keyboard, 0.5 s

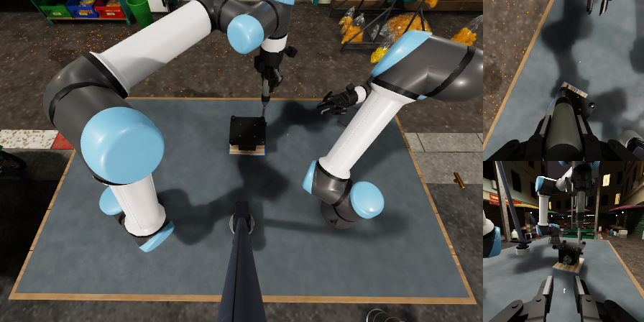R 384 691 599, -93 8 -36, -36 0 93, 30. L 97 516 563, 2 100 1, 46 0 -89, 36. Camera 842, 0 90 43, 100 0 0

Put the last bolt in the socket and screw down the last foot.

R> a13 f13 s5 i4 l9 x9 L> x9
